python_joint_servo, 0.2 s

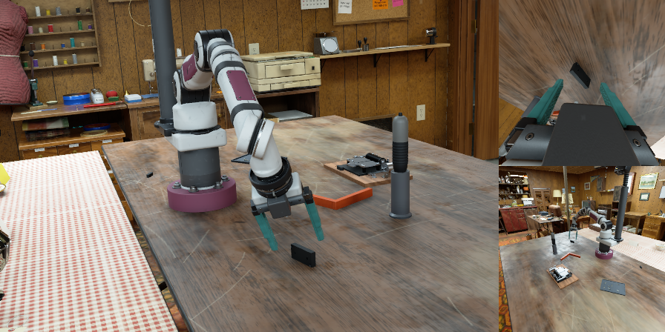R joints 93 66 56 -8 96 -17, 61 -460 51, 37 32 -87, -88 43 -21, 74. Camera -315 -1402 450, 29 92 -25, 95 -32 -7
arm.servo_j([1.624, 1.146, 0.985, -0.142, 1.676, -0.293])
arm.gripper.move(0.074)

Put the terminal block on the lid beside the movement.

arm.servo_j([1.667, 1.217, 0.887, -0.127, 1.802, -0.257])
